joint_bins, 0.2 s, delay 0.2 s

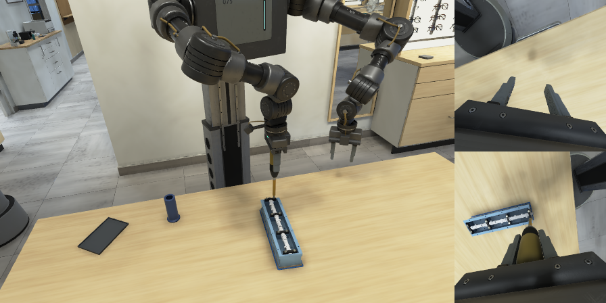R joints 80 5 -114 98 -66 -14 111, 425 -56 201, 0 -1 -100, -95 31 -1, 34. L joints 69 36 -117 102 -54 -25 105, 401 268 116, 0 0 -100, 73 68 0, 60. Torso joints 936. Base. Camera 1123 -507 744, -80 32 -51, 41 91 -7

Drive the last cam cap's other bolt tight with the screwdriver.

127 128 128 128 128 127 128 57 128 128 128 128 128 128 128 140 128 128 128 128
